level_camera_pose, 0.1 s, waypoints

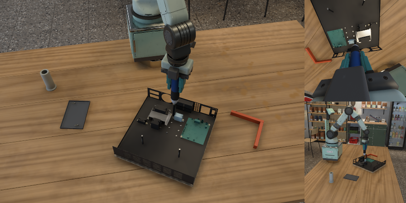R 68 684 645, 0 100 1, -92 0 40, 32. Camera 892, -2 76 64, 100 2 0
R517671411500600501408500540032

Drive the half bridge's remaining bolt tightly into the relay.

R517671411499600501408499540001
